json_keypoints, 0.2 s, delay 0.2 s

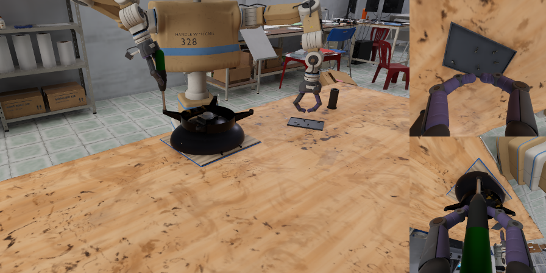R 420 -247 242, 17 35 -92, -90 43 -1, 25, tips 0 -21 145, 0 21 146. L 439 376 48, 0 0 -100, -28 -96 1, 6, tips 0 12 130, 0 -11 130. Base. Camera 1518 -424 542, -86 26 -43, 30 96 0
{"right": {"points": [400.0, -288.7, 352.8, 440.9, -256.5, 242.4, 400.0, -237.1, 242.2], "thumb": [0.0, -20.9, 145.4], "index": [0.0, 20.9, 145.5]}, "left": {"points": [439.6, 376.4, 167.8, 435.7, 363.5, 47.9, 442.9, 388.3, 47.8], "thumb": [0.0, 11.9, 129.8], "index": [0.0, -10.6, 130.4]}, "base": [0.0, 0.0, 0.000]}

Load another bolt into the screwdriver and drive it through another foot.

{"right": {"points": [399.7, -288.8, 350.5, 432.3, -255.3, 239.0, 405.1, -242.3, 239.0], "thumb": [0.0, 5.7, 132.5], "index": [0.0, -16.9, 124.8]}, "left": {"points": [439.6, 376.3, 167.8, 435.7, 363.5, 47.9, 442.9, 388.1, 47.7], "thumb": [0.0, 11.4, 129.9], "index": [0.0, -10.0, 130.4]}, "base": [0.0, -0.2, 0.000]}
